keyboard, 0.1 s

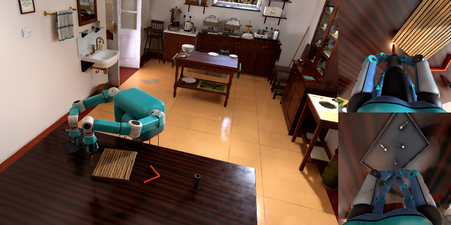R -631 1259 1640, 1 100 -1, 86 0 51, 12, tips 0 -13 123, 12 0 123, 0 13 123, -12 0 123. L -418 1071 1324, 3 100 2, 17 -3 98, 22, tips 0 20 122, 19 0 122, 0 -16 122, -16 0 122. Base. Camera 2069, 4 49 87, 100 -8 0

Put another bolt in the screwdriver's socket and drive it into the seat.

R> a4 f3 w1 q3 L> x15
